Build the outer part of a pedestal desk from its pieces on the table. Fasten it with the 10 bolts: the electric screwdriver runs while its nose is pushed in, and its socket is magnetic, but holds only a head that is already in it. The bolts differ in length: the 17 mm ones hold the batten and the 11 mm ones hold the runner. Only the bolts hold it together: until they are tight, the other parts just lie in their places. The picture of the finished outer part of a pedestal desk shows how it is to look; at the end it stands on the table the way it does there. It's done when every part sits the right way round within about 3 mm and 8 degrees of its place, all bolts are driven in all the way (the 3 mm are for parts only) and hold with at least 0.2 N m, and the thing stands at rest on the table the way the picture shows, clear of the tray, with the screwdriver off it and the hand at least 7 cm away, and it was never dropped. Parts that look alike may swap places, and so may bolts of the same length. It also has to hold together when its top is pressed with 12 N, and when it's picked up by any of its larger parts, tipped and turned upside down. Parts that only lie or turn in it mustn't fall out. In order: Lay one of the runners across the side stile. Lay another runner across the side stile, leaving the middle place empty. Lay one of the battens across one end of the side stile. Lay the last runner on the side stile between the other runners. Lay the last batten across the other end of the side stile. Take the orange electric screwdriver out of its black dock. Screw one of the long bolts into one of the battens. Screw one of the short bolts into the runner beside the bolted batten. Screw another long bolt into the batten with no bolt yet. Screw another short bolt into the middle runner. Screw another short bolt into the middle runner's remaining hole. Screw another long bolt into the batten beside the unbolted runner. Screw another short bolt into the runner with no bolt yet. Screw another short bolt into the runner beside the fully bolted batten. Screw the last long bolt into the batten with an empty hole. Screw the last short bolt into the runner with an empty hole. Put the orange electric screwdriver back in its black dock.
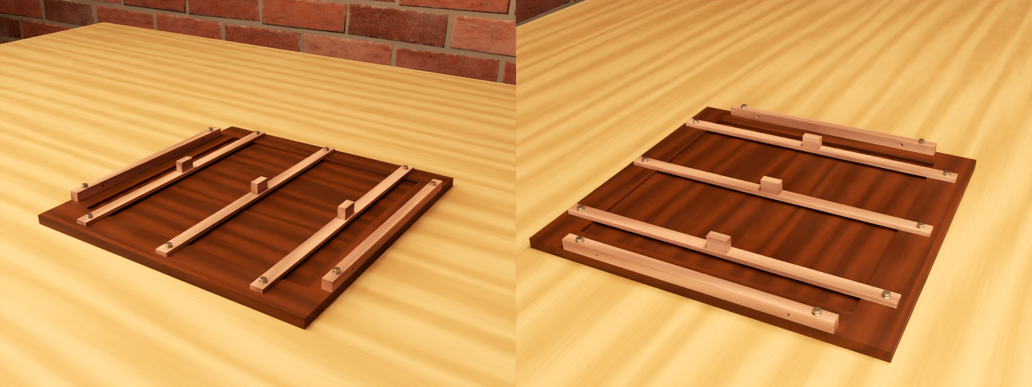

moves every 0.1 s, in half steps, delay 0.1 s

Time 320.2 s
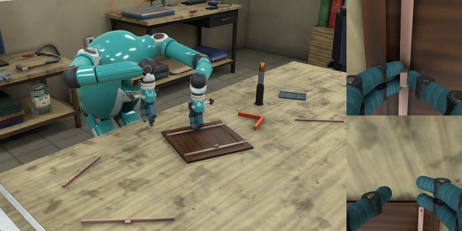C524 R469671624500600500458500591029t500477646i512522646m488522647e395623624 L521695657498600509537509407001t500510645i512491646m488491646e531639726

hold
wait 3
L500502500
L499502502
L497502500
L497502500
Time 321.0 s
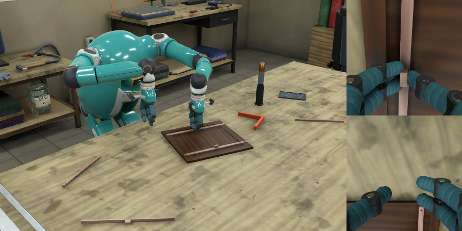C524 R469671624500600500458500591029t500477646i512522646m488522647e395623624 L521695657498600509536509407001t500510645i512491646m488491646e531639725

L498502499
hold
L501502498
L503502500t500490495m500509496
hold
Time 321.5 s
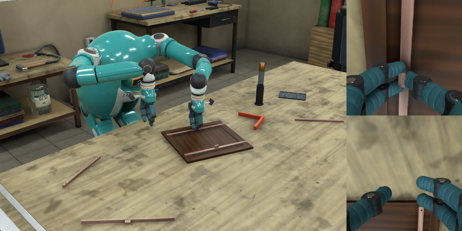C524 R469671624500600500458500591029t500477646i512522646m488522647e395623624 L521695656498600509536510407000t500505643i512493646m488494645e530639725

L503502502
hold
L500502500
L498502499
hold
hold
L500502500
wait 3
Le502486501
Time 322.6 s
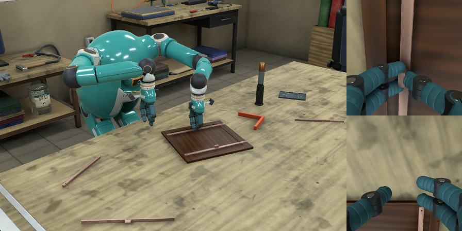C524 R469671624500600500458500591029t500477646i512522646m488522647e395623624 L521695657498600509536509407000t500505643i512493646m488493645e531639725

hold
hold
hold
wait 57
Lt500493496i500508496m500507497
Lt500502500i500499499m500499499
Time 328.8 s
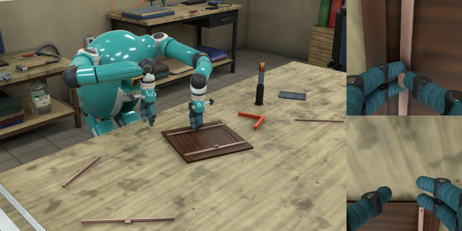C524 R469671624500600500458500591029t500477646i512522646m488522647e395622624 L521695657498600509536509407000t500505643i512493646m488493645e531637725

Lt500512502i500491501m500490501
Lt500515502i500488501m500488501
Lt500516503i500487502m500486502
Lt500509501i500489501m500489501
Lt500502500i500496500m500495500
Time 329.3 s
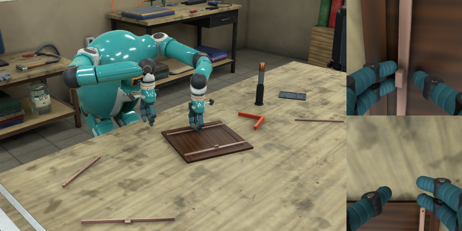C524 R469671624500600500458500591029t500477646i512522646m488522647e395622624 L521696657498600509536509407020t500520645i512482647m488482646e531638725

Li500500499m500501500
L500494500t500499500i500502500
L500484500t500502500i500499500m500500501
L500468500496500499500i500499500m500499500
L500452503490500497500t500501500
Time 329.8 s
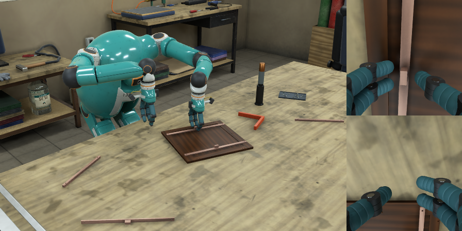C524 R469671624500600500458500591029t500477646i512522646m488522647e395622624 L521693657498600509536509407024t500521645i512479647m488480647e531637725

L500452503488500496500t500502500i500498500m500498499
L500466500490500497500m500498500
L500484500i500499500
hold
L500500500
